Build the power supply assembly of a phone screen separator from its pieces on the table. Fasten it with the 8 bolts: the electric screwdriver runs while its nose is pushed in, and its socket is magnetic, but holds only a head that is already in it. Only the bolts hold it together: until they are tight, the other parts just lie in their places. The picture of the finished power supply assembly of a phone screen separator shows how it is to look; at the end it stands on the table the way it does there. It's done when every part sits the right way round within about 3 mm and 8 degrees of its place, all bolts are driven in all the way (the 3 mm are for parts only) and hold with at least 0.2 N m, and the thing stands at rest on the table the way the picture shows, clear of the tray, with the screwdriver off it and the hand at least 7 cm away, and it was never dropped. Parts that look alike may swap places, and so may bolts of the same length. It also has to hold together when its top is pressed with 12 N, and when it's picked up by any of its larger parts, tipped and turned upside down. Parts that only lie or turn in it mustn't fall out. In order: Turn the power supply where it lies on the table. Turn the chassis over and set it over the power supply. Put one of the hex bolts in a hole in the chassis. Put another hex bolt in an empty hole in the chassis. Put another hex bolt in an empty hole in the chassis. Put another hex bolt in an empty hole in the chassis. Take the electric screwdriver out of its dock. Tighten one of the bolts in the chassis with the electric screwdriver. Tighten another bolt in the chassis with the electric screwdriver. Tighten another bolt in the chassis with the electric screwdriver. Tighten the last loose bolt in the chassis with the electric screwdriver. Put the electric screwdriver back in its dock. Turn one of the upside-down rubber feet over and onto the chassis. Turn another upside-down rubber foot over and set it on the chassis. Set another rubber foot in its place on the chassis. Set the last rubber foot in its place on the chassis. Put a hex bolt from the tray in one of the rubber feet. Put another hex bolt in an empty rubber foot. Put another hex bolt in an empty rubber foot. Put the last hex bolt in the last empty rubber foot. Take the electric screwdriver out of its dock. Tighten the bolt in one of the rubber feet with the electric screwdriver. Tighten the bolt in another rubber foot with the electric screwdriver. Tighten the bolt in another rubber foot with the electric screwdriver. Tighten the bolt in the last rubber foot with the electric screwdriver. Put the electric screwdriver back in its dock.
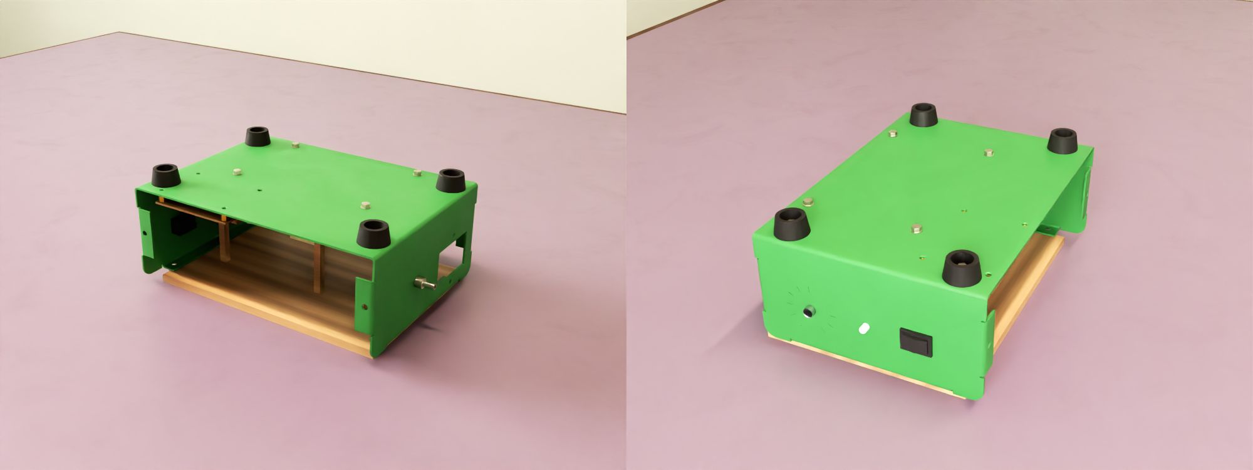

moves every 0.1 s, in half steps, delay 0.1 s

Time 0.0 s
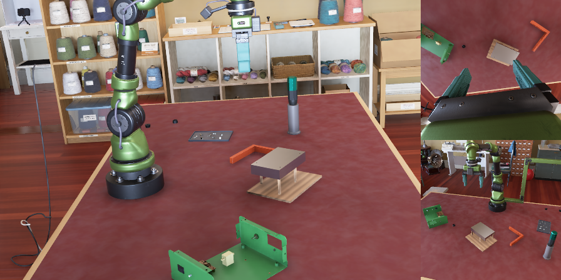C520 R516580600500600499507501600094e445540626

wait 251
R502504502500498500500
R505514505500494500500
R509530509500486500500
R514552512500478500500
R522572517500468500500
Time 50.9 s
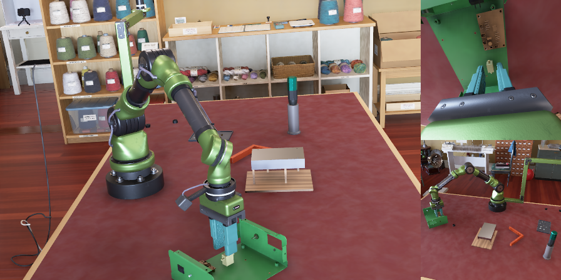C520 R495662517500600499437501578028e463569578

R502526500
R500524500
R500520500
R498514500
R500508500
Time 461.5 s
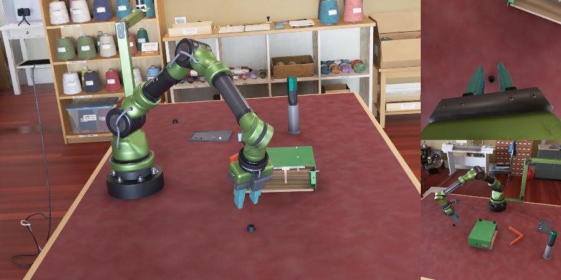C520 R510657560486592536591498542031e484569600

R506524475486496498500
R502516490
R498508498
hold
hold
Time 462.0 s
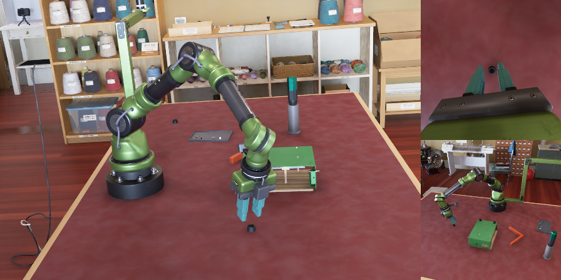C520 R511661555486595528590500544031e486571600

hold
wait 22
R500504500
R500508502
R500516502
R498522500
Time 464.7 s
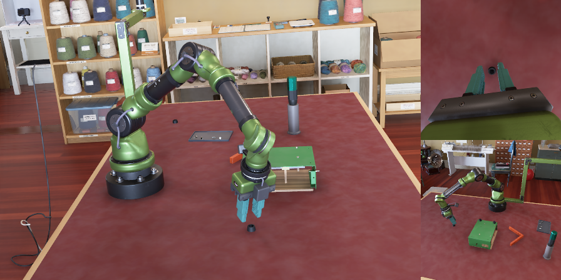C520 R510662555486595528590500544031e486571600

R498524500
R498522500
R500518500
R500514500
R502510500
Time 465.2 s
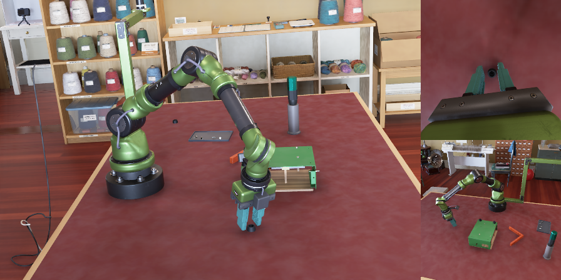C520 R510668555486595528590500544031e488574599

R500506498
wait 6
R500500500500500500468
hold
hold
hold
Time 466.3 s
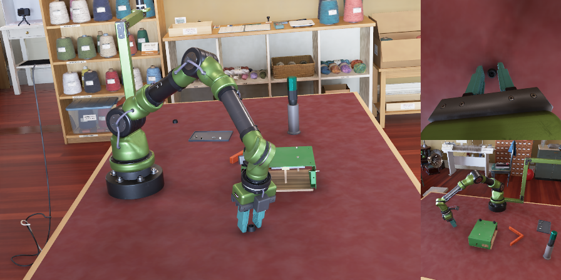C520 R510669555486595528590500544031e488575598

hold
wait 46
R500498500
R500492500
R502482502
R507470507500496500500
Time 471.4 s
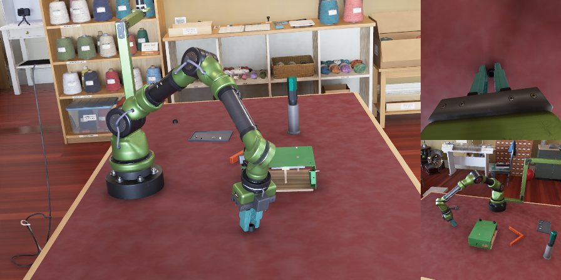C520 R510669555486595528590500544019e488574598

R514460516498492500500
R529454533498486498500
R545454549500480500500
R561462564500474500500e511490546
R570468571500470500500
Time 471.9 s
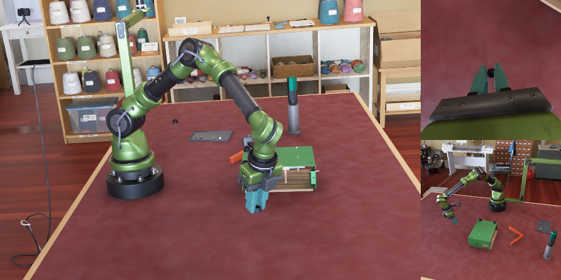C520 R516658562484595525585500553019e487569605

R572468574500468500500
R571468576500468500500
R571470578500468500500
R571472578500468500500
R571470578502468500500
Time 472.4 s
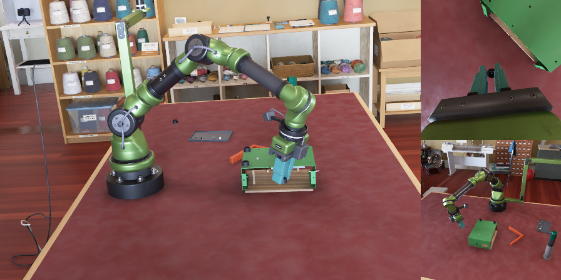C520 R535650582477596519566501575019e491569616

R569470577502468500500
R562478570502472500500
R550490558502478502500
R535506538502484502500
R521518521500490500500
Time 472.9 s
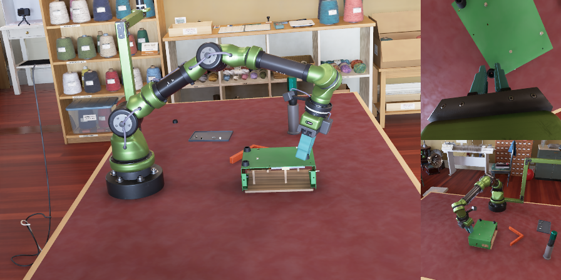C520 R552643601472595513544500590019e497577622

R511520510
R504516503
hold
hold
hold
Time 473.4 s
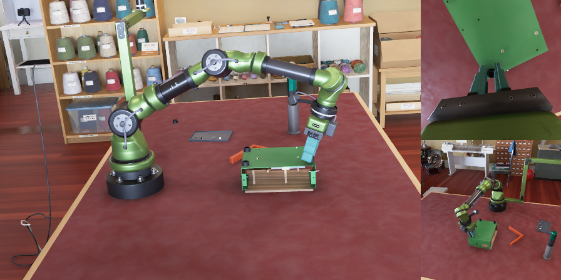C520 R555647604471595512540500592019e499580622

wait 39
R500502500
hold
R500504500
R500506502
R500508502
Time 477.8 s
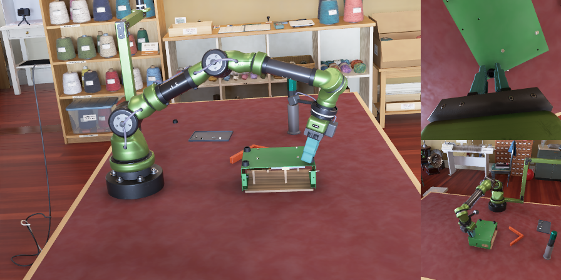C520 R555648603471595512540500591019e499580622

R500506500
R500504500
hold
R500502500
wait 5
R500502500500500500515
R500502500500500500508
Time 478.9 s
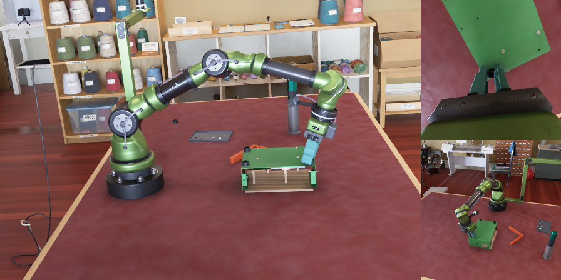C520 R555649603471595512540500592019e499581623

hold
hold
hold
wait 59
R500498500
R500494502
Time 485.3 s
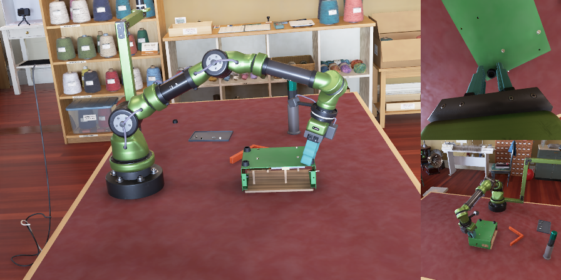C520 R555649603471595512540500592027e499581623

R500486502
R502472500
R503462507
R503462523
R499470546500502500504
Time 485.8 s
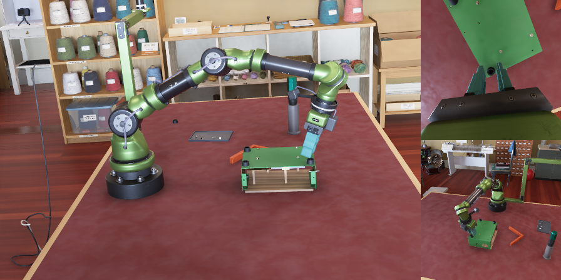C520 R555643605471595512540500591027e499579623

R497484572500504500500
R494498590500504500500
R489506599500504500500
R484508603500506500500e481474560
R482510606500506500500
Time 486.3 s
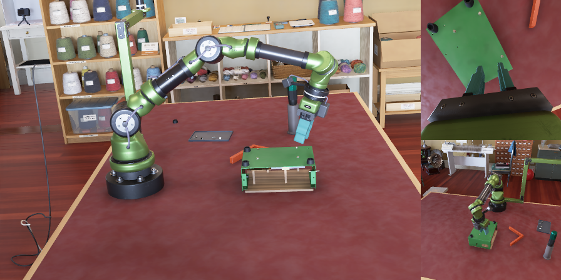C520 R553640626472595513543500590031e495573633

R480512606500506500500
R478512606
R474510605500504500503
R472506607500506500500
R469506609502506500500
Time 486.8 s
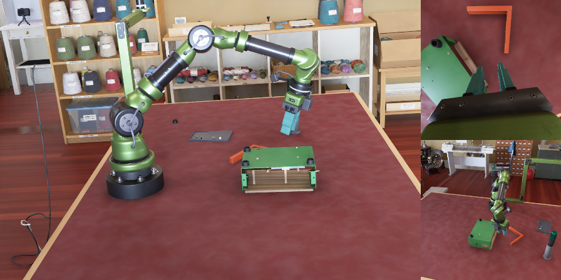C520 R547643655473595514548500588031e489567647

R466508606502504500496
R460510603500504500500
R458510601500506500500
R459510599500506500506e469494546
R457510597500504500514
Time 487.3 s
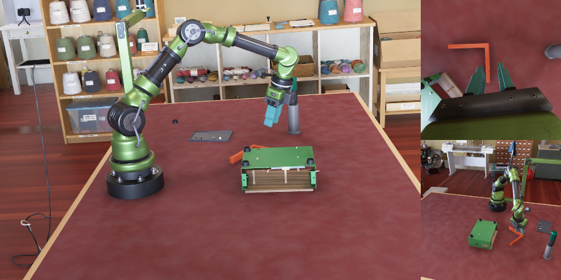C520 R537646683474595516552500585030e481564658

R453510596500504500500
R451510596500506500500
R449512595500506500493
R445512593500504500500
R441510592502504498500e474498524
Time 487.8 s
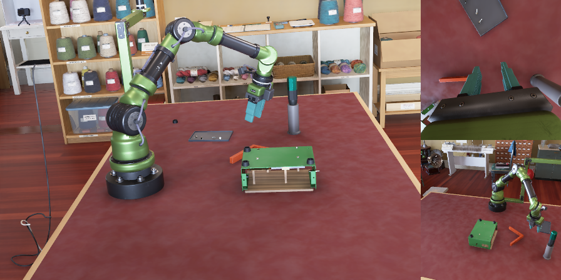C520 R524649708475595517556500583045e473564669

R439510592502504498500e482496513
R437508592500506500500e491500507
R438510588500506500500e497504508
R437510583e499506508
R432510585502504500500e500510512
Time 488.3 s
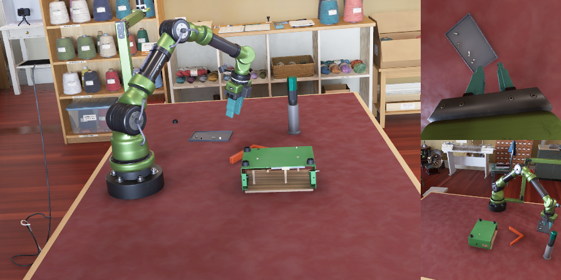C520 R507651732476595518560500580030e469564674

R430508586500506500500e500514516
R427508584500506500500e499516518
R423510579502506500500e499518520
R420508577502506500500e496520524
R420508575500506500500e496526528
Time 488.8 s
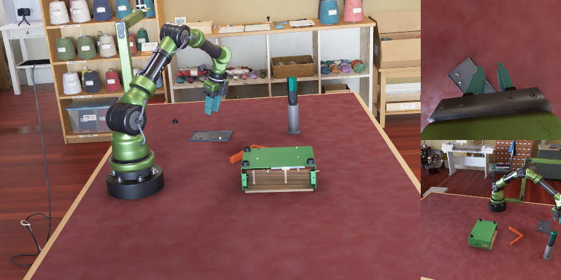C520 R487654754477595520563499577030e469568678

R418508572500506500500e495530530
R416510570e493532531
R415510568502504500500e491536535
R417510564502506500500e486540536
R422512559500506500500e486542536
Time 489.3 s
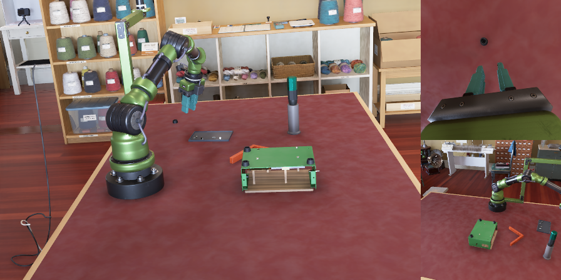C520 R465656773477595521567499575030e467576687

R430514550500504500500e487544534
R446518536502504500500
R466520523e496528516
R484518512
R495514503
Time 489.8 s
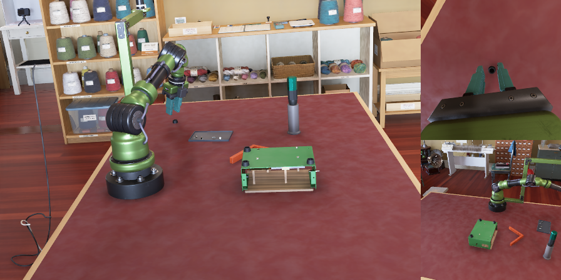C520 R450661783478595522569499572030e463586695

R500506500500500500500
hold
hold
hold
R500500500
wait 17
R500502500e508506499
R500506500
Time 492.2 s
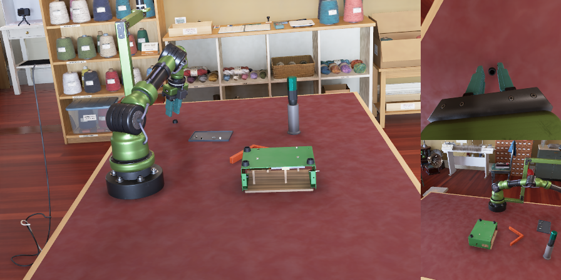C520 R450662783478595522569499572030e463588695

R502512498
R500518498e512512500
R501524496
R500524498
R500520498e510516500
